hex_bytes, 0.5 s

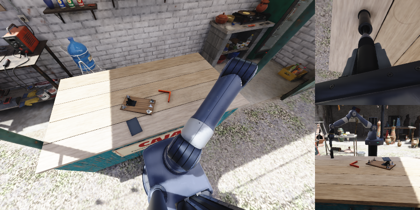R 514 641 595, 11 98 17, -82 0 57, 32. Base. Camera 1604, 0 82 57, 100 0 0

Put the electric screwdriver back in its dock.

857801987800800800FFF800800800
